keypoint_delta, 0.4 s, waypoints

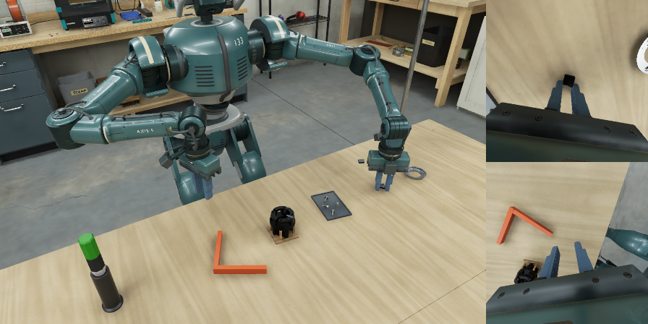R -133 588 740, 1 100 0, -73 0 68, 30. L 407 709 884, 0 100 0, 99 0 -16, 18. Base. Camera 721, -3 56 83, 100 5 0

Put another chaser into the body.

R499483481557487524563493540 L492468499490500501507499496
